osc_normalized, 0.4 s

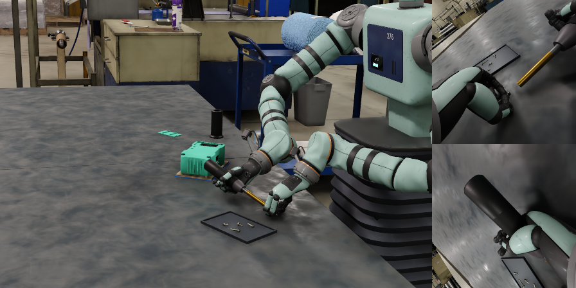R 552 63 52, 85 51 14, 24 -14 -96, 0, tips 13 47 98, 20 42 105, 4 28 100. L 440 166 -5, 17 -22 -96, -86 -51 -3, 0, tips 16 -35 88, 16 -46 90, 6 -37 60. Base. Camera 919 1483 566, -24 -93 -27, -97 24 3

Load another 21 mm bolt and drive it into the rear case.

[-0.003, 0.006, -0.004, 0.009, 0.003, 0.011, 1.00, 0.007, -0.003, 0.001, 0.000, 0.000, 0.000, 0.000, 0.000, 0.000, 0.000, 0.000, 0.000, 0.000, 0.000, 0.000, 1.00, 0.000, 0.000, 0.000, 0.000, 0.000, 0.000, 0.000, 0.001, -0.016, 0.000, 0.000, 0.000]
